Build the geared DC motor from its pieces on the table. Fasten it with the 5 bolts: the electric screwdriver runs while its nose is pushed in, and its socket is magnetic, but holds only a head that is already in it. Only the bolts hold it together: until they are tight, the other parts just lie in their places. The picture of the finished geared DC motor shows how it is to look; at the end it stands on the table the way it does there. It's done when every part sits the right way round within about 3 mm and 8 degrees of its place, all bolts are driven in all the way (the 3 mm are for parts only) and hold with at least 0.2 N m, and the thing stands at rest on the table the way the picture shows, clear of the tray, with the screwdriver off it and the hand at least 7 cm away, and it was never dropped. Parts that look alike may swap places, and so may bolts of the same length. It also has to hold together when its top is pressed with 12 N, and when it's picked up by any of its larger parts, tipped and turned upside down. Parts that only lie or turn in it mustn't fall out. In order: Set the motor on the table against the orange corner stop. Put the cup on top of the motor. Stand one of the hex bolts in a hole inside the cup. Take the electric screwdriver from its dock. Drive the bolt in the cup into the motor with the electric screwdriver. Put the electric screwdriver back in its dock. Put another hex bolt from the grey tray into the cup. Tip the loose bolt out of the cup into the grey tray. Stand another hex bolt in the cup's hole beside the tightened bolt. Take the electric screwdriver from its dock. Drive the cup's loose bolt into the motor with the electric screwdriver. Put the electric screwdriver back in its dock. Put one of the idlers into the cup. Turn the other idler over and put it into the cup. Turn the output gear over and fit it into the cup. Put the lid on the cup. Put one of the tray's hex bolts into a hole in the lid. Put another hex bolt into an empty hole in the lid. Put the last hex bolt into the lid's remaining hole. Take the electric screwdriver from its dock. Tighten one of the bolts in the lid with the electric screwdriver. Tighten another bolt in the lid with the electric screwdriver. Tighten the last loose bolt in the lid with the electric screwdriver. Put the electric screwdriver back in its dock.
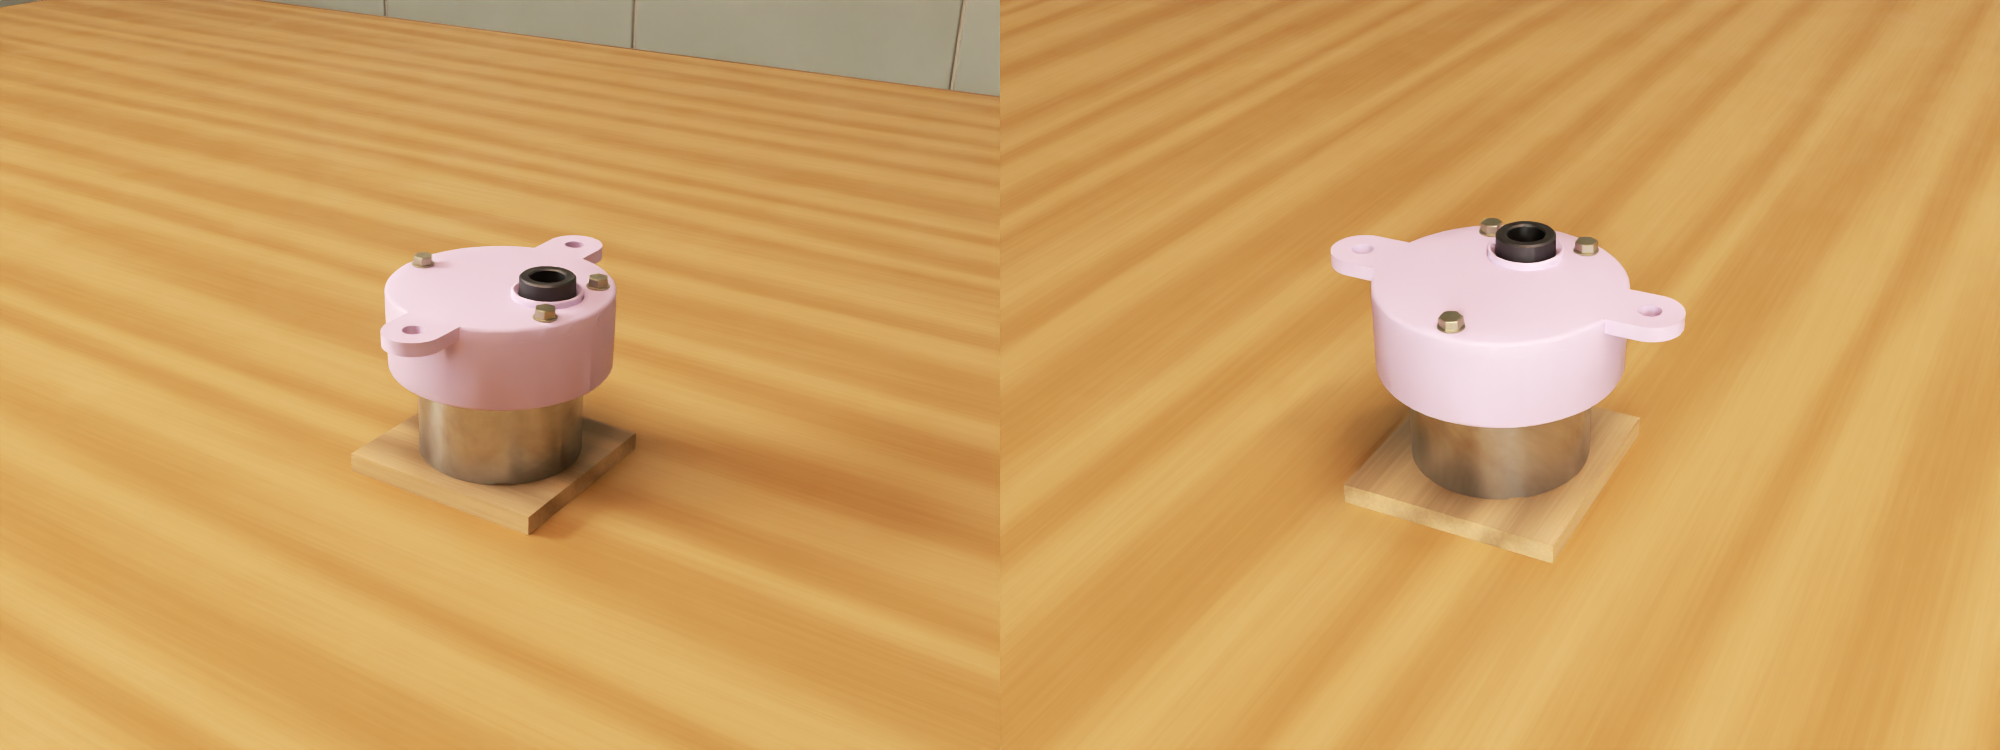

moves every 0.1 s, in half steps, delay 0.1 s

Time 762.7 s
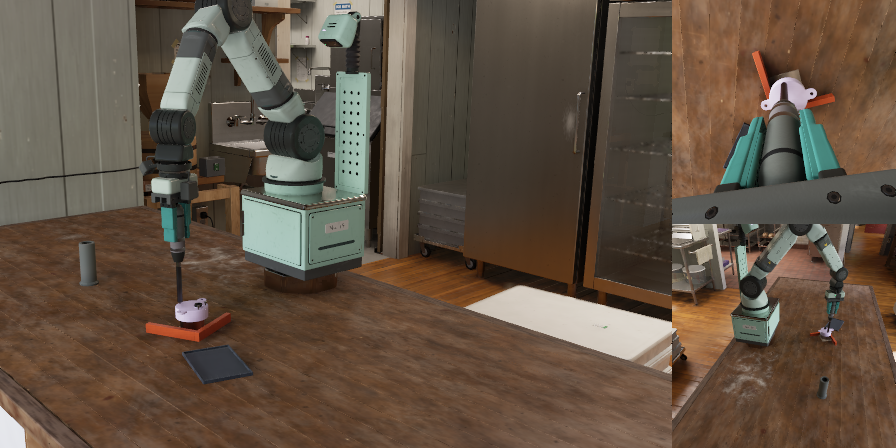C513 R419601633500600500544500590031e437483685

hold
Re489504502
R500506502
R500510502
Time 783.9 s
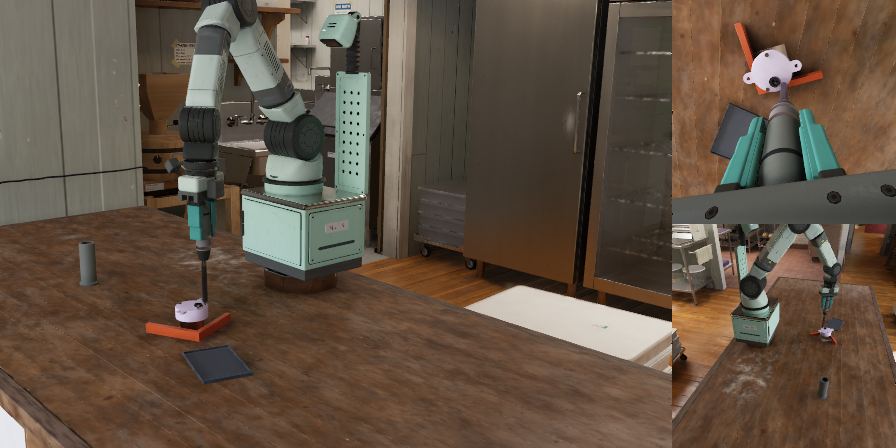C513 R432600631500600501544499590031e441481685

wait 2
R500504502
hold
R500506502
hold
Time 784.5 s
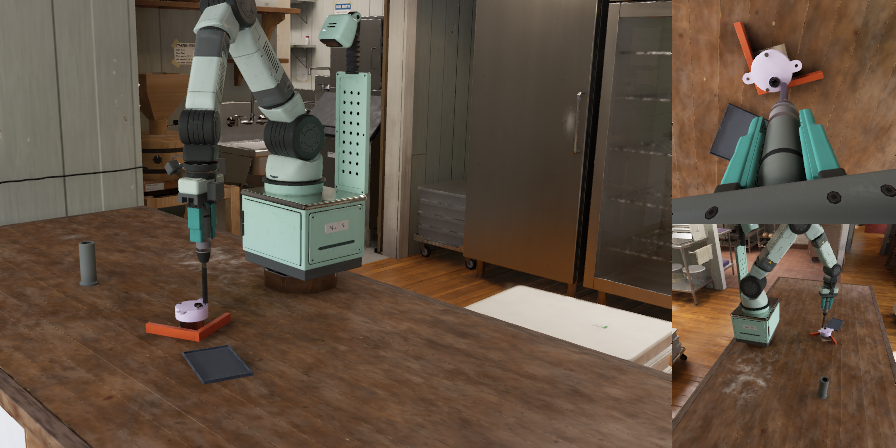C513 R432601631500600501544499590031e440482685

hold
R500506500
hold
hold
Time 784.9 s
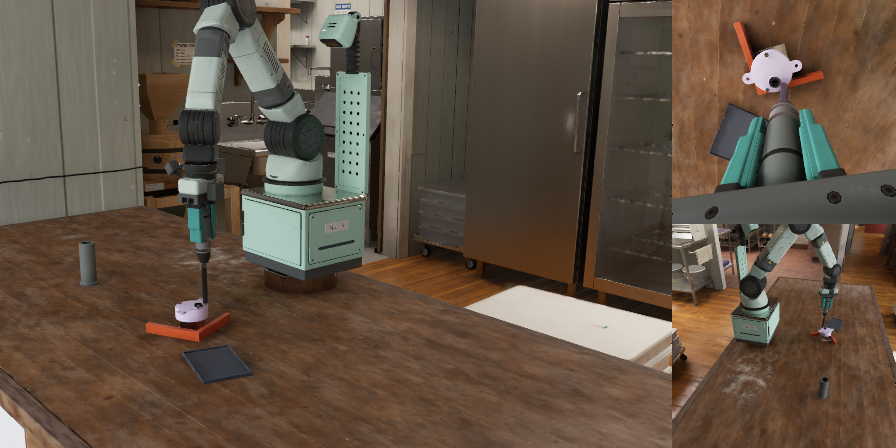C513 R432601631500600501544499590031e440482685

hold
hold
R500506502
hold
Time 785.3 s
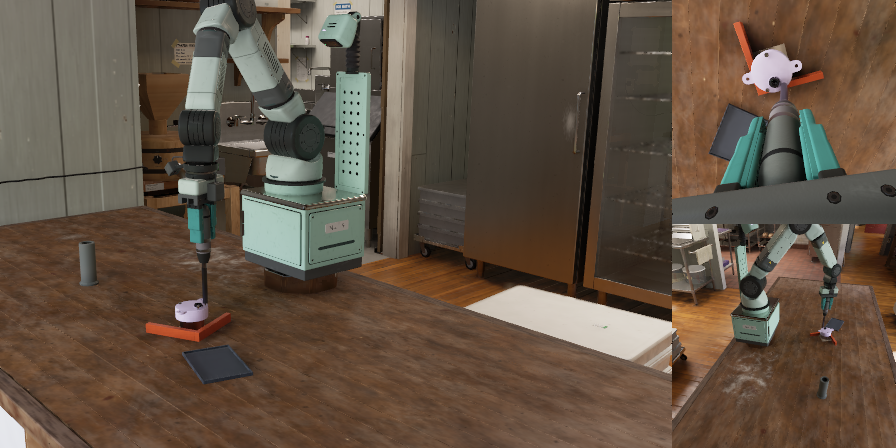C513 R432601631500600501544499590031e440482685

hold
hold
hold
hold
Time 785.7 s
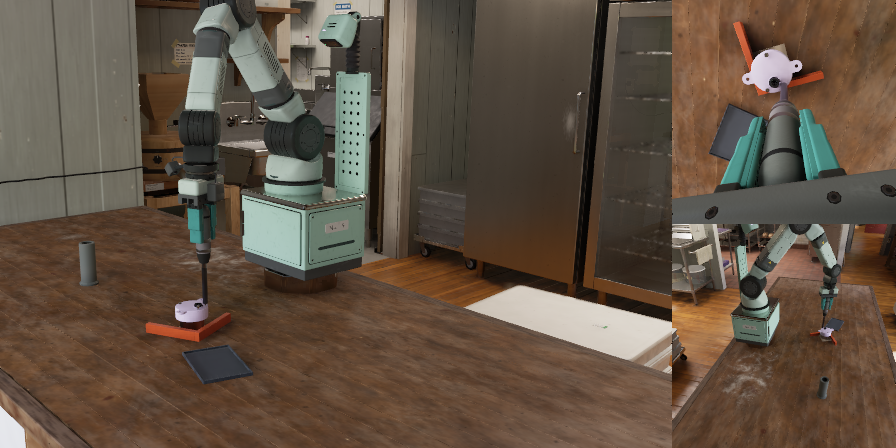C513 R432601631500600501544499590031e440482685

hold
hold
R500506500
R500508500
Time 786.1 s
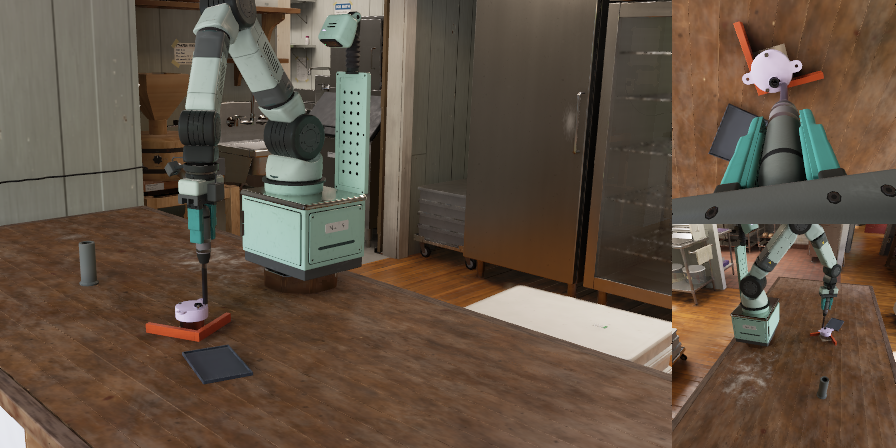C513 R432601631500600501544499590031e440482685

R500510502
R500510502
R500510502
R500510500
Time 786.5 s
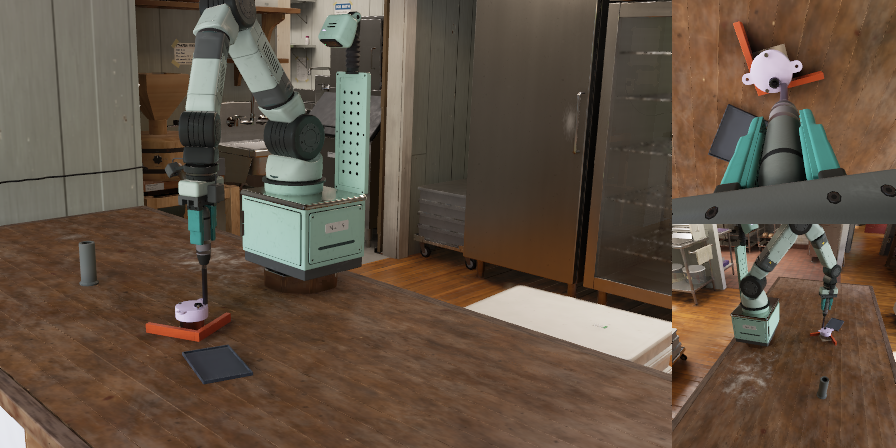C513 R432602631500600501544499590031e440482684

R500512502
hold
hold
hold
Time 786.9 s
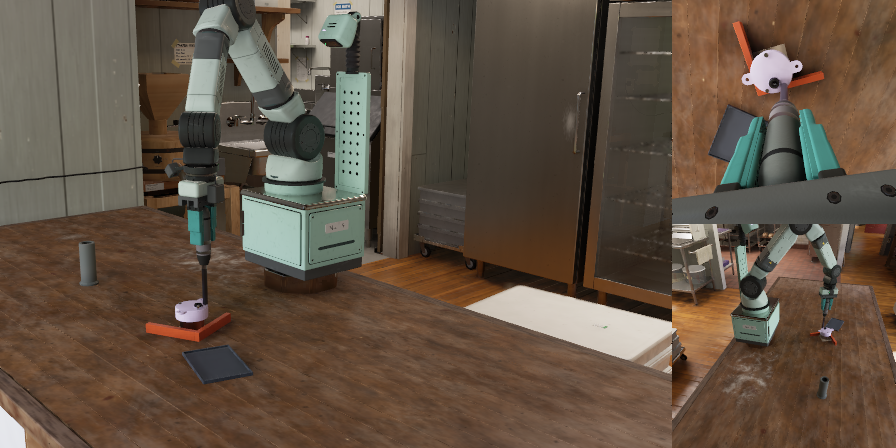C513 R432602631500600501544499590031e440482684

hold
hold
hold
hold
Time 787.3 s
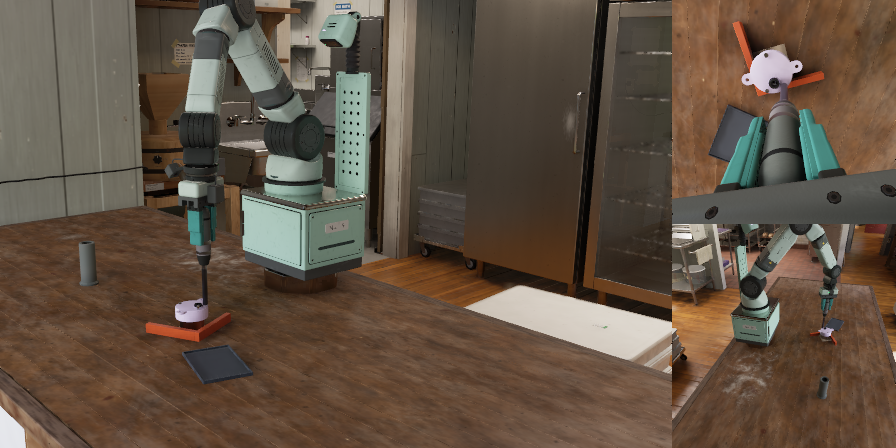C513 R432602631500600501544499590031e440482684

hold
Re491506496
R500510502
R500512502
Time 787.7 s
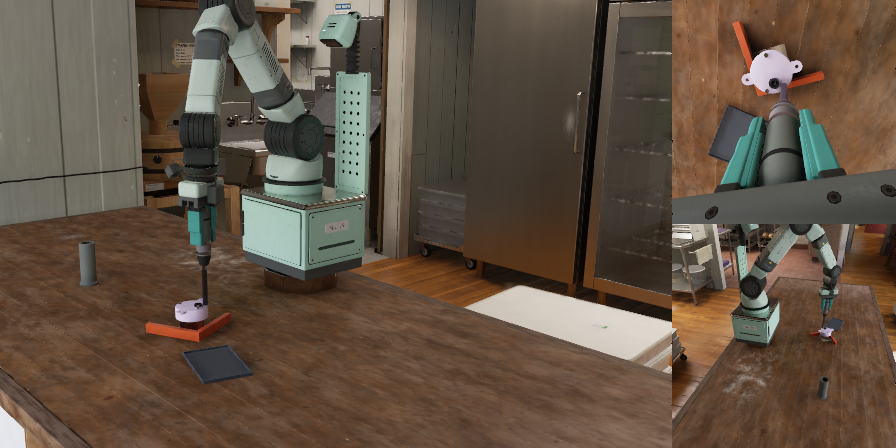C513 R432602631500600501544499590031e439483684

hold
hold
R500512502
hold
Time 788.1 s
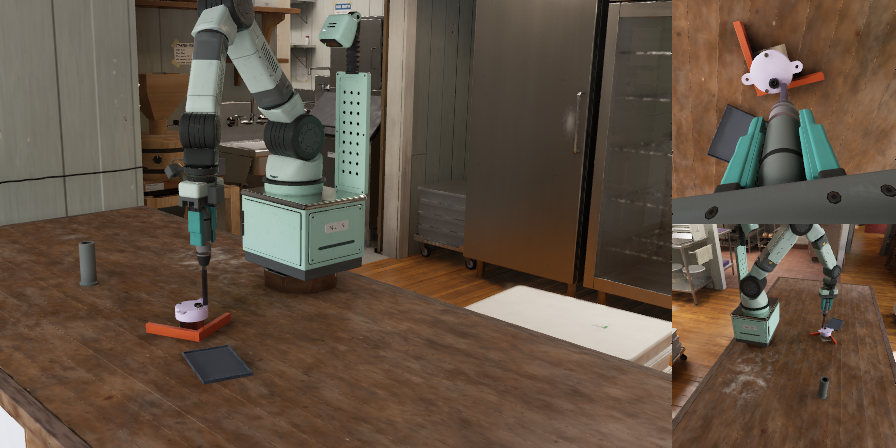C513 R432602631500600501543499590031e439483684

R500514502
hold
hold
R500512502
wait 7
R500512500
R497508495506500499500
R493504486511500496500
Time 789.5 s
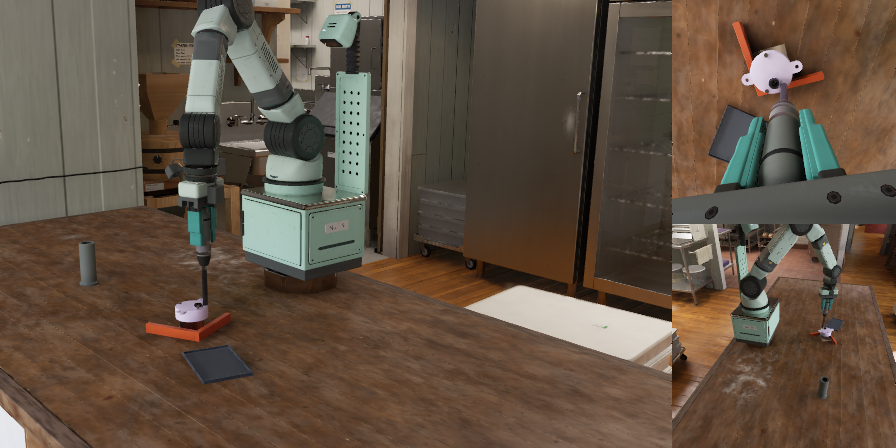C513 R432602631500600501544499590031e439483684

R486506477520500492500
R482508470525500487500
R479512463529500486500
R479514461529500486500
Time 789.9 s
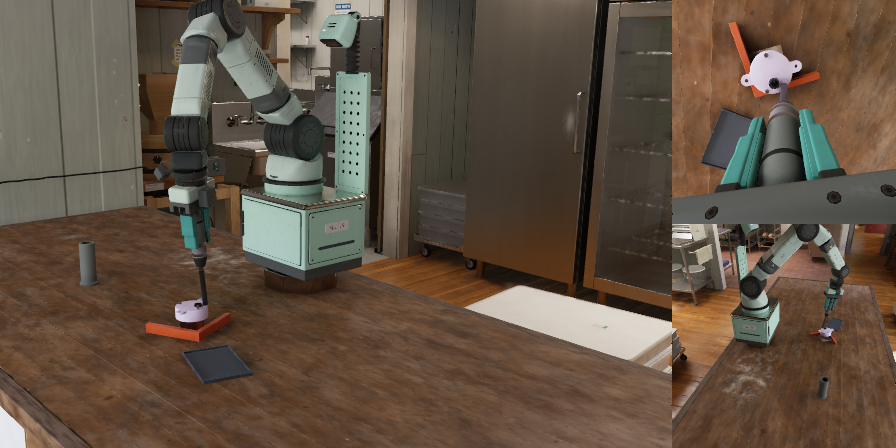C513 R430602626507599515543483589031e433490678

R484516470524500491500
R489512482515500495500
R495500493
R498490498500500500500
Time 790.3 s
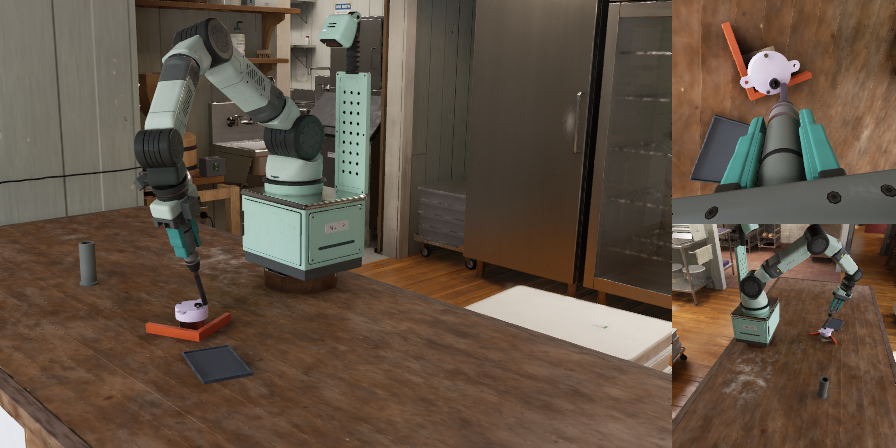C513 R427604620515593533541464584031e428503667

R498480500
R500470500
R504464509491500504500
R512466521480500510500
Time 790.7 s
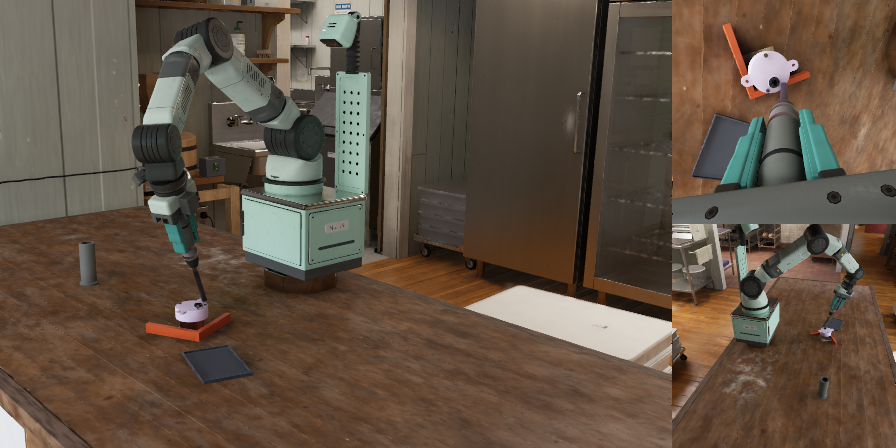C513 R427600620515593533541464584031e429501668

R516472532471500514500
R519480537468500516500
R517486538468500516500
R518490534472500515500
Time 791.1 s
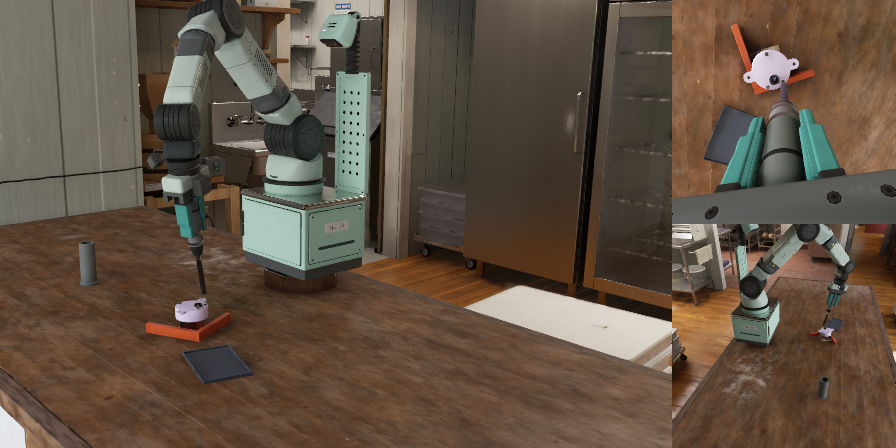C513 R430595626506599515544484589031e435487680

R510494522484500507500
R504498509
hold
R500498500500500500500
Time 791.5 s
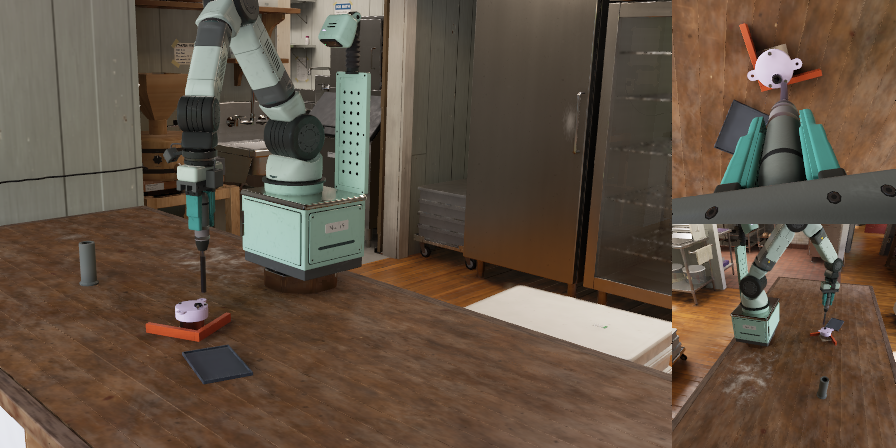C513 R432594630500600501544499590031e441479688

hold
hold
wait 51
R497500493
R497504487
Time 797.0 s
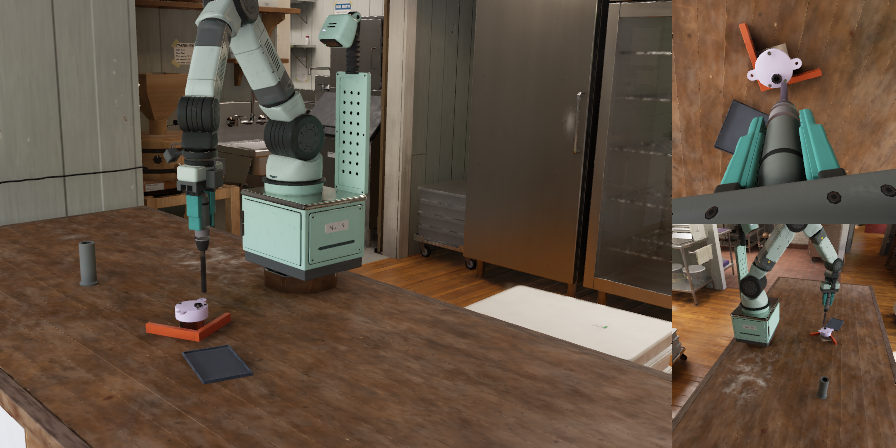C513 R432594630500600501544499590031e441479688

R492512478498500502500
R488518467
R489516473
R496512489
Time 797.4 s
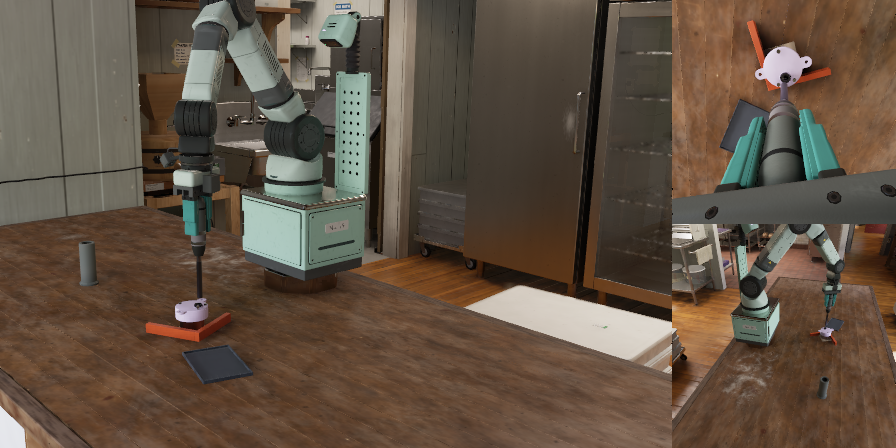C513 R430597626499600500544500590031e439482685

R498506500
hold
hold
hold
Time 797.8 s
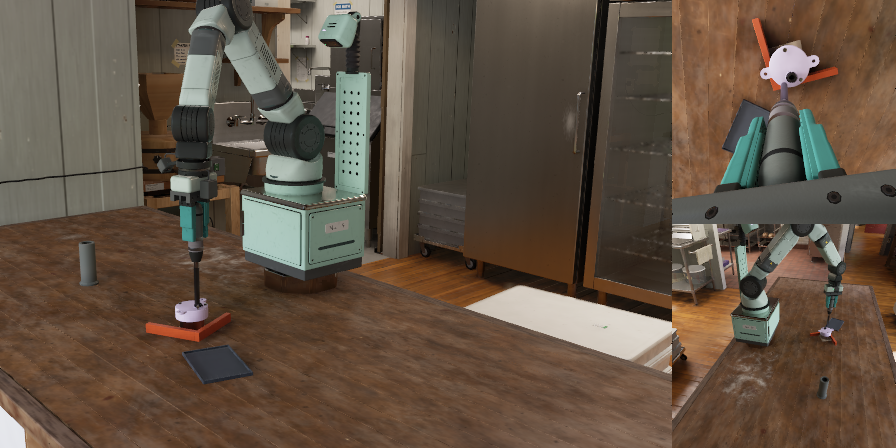C513 R430598625499600500544500590031e438484683

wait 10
R500500500
R500502500
R500504500
R500506500
R500508500
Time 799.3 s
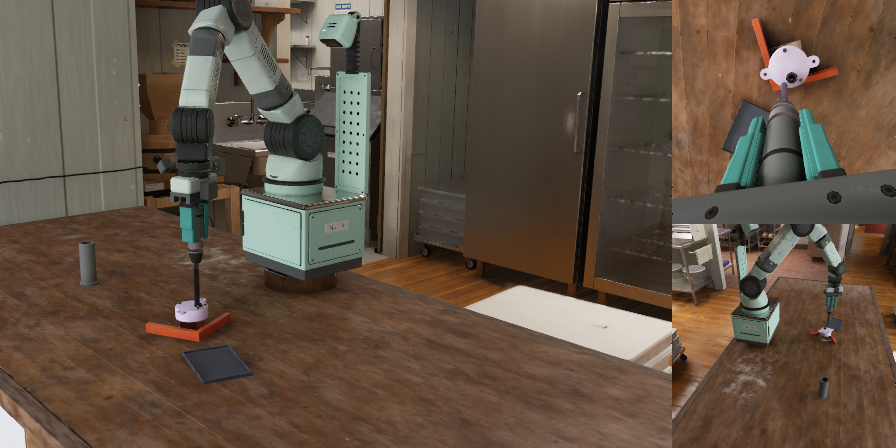C513 R430599625499600500544500590031e438484683

R500508500
R500510500
R500508500
R500504500
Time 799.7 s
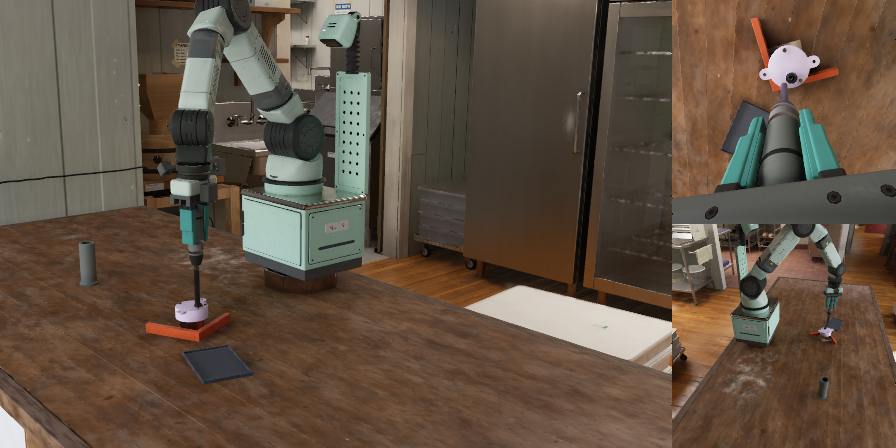C513 R430600625499600501544500590031e438485682

hold
R500506498
R500508498
hold
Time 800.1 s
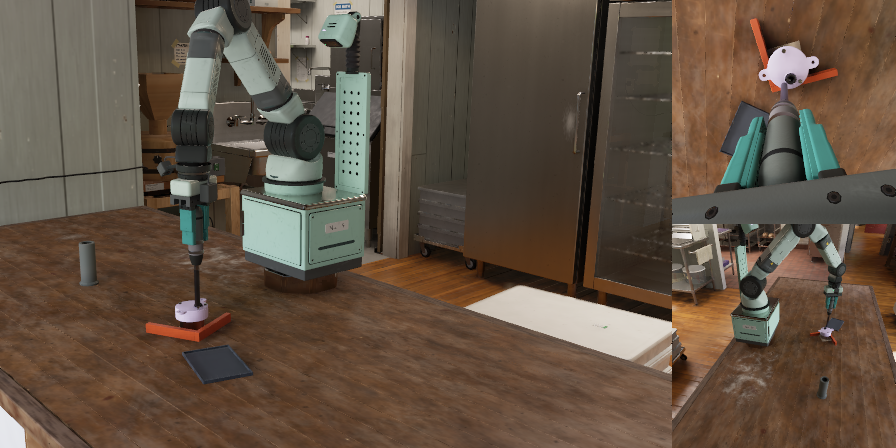C513 R430600625499600501544499590031e438485682

hold
hold
hold
hold
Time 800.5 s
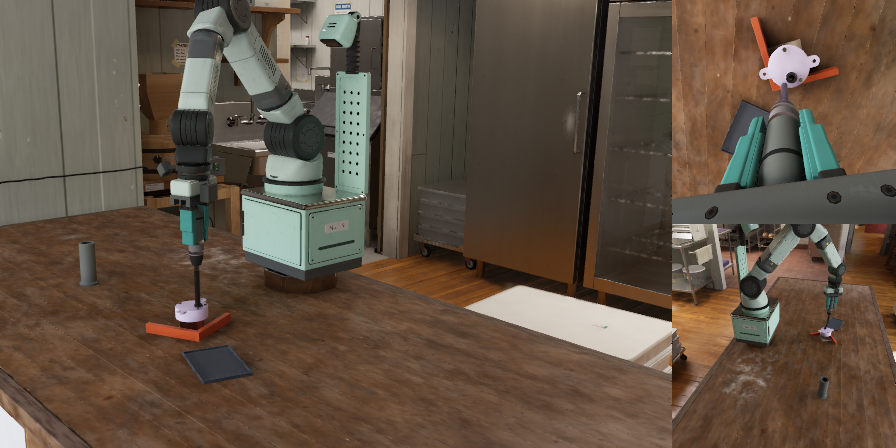C513 R430600625499600501544500590031e437485682

hold
R500506500
hold
hold
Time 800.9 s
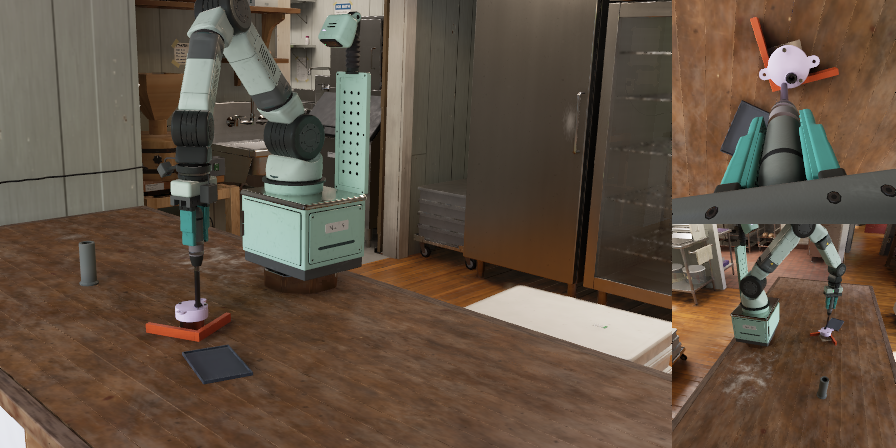C513 R430601625499600501544500590031e437485682

hold
hold
hold
hold
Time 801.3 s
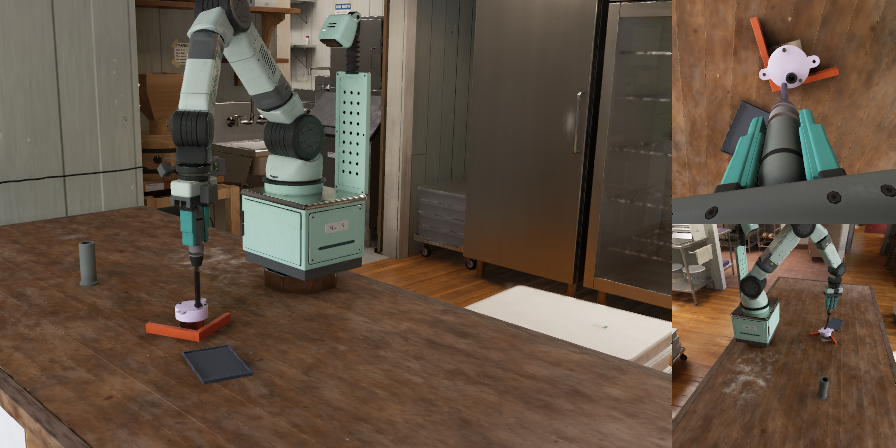C513 R430601625499600501544500590031e437485682

hold
hold
R500506500
R500510500
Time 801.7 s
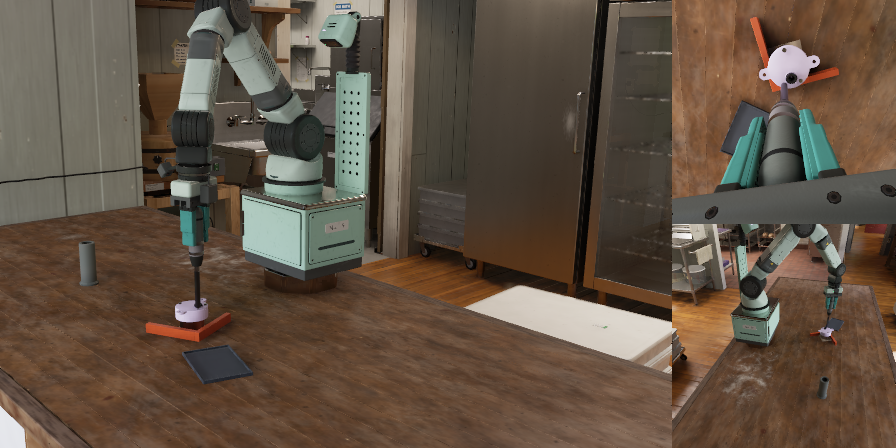C513 R430601625499600501544500590031e438485682

R500512500
hold
R498510500
hold
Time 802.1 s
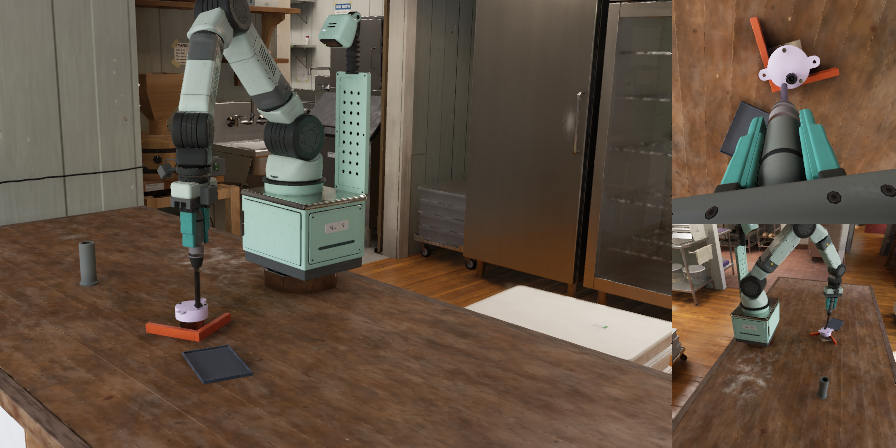C513 R430602624499600501544500590031e437485681

R500512502
R500512502
hold
hold
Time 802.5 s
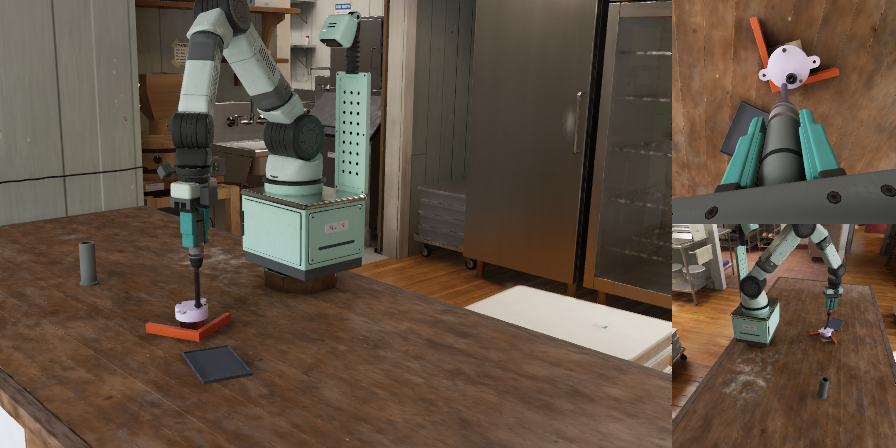C513 R430602625499600501544500590031e437485681

R500514500
hold
hold
hold
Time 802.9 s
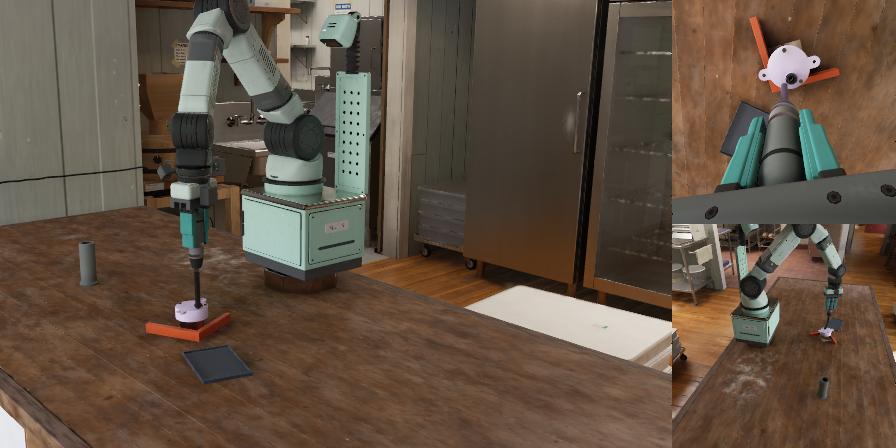C513 R430602624499600501544499590031e437485681

hold
hold
hold
hold
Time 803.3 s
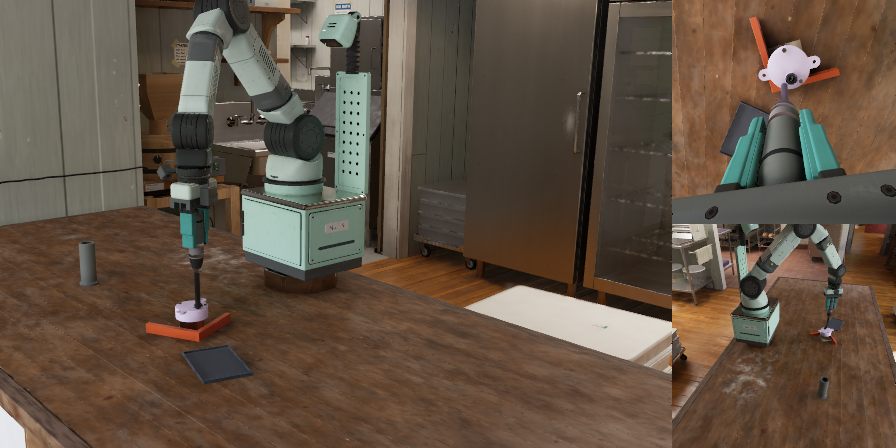C513 R430602624499600501544499590031e437485681

hold
R500514502
hold
hold
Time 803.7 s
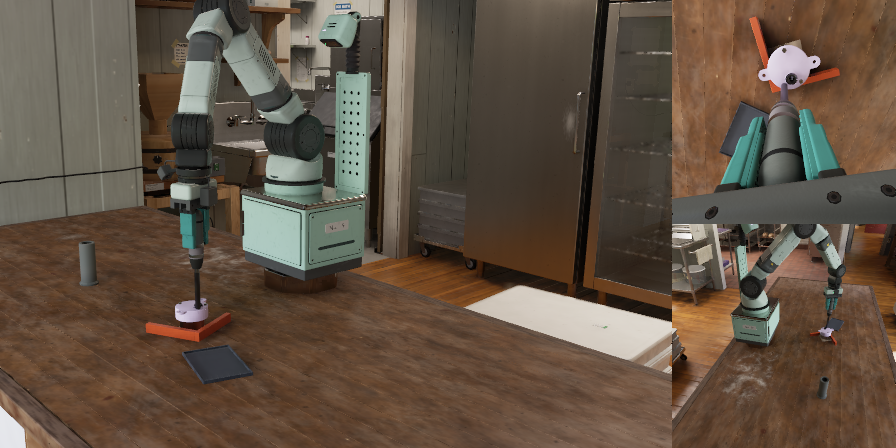C513 R430602624499600501544500590031e437486681

hold
hold
hold
hold
